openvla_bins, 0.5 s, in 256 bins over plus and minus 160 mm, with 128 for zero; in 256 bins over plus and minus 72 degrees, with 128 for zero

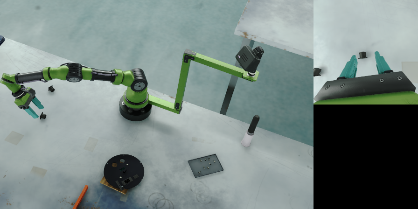R -584 34 1991, 45 67 59, -23 72 -65, 52. Camera 2383, 9 -66 -75

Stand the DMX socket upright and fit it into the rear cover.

125 128 142 127 129 130 133
